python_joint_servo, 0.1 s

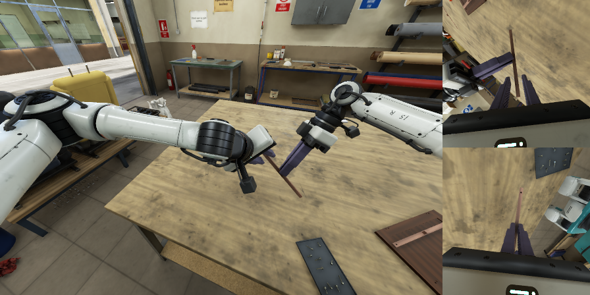R joints 90 30 -85 66 -65 92 133, 520 -121 972, -24 39 -89, -96 3 27, 8. L joints 96 27 -95 117 -133 58 -49, 521 -53 1018, 63 -47 -63, -18 70 -70, 30. Torso joints 351. Base. Camera 154 17 1332, 77 15 -62, 20 -98 0
right.servo_j([1.567, 0.529, -1.475, 1.155, -1.135, 1.614, 2.313])
right.gripper.move(0.008)
left.servo_j([1.676, 0.477, -1.664, 2.034, -2.319, 1.011, -0.856])
left.gripper.move(0.030)
torso.move(0.351)
base.move(0.000, 0.000, 0.000)

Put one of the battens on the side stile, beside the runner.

right.gripper.move(0.000)
left.servo_j([1.680, 0.484, -1.662, 2.044, -2.314, 1.015, -0.856])
